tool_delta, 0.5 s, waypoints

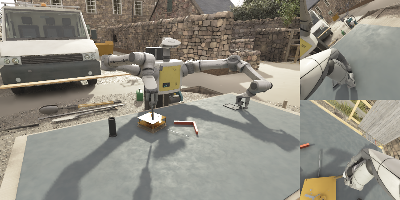R 8 356 955, -7 98 16, 24 17 -96, 20, tips 15 28 133, 26 65 136, 7 63 135, -12 46 61. L 710 543 1333, 0 100 0, 37 0 -93, 1, tips 18 -38 122, 19 -63 124, 7 -47 80, -11 -43 71. Base. Camera 549, 0 33 94, 100 1 0

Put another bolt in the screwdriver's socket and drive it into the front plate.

R500506503500500500485t491526491i497484493m499490496r501500499 L498500500500500500501t500499500i499500501m500500500r500500500 B500500500
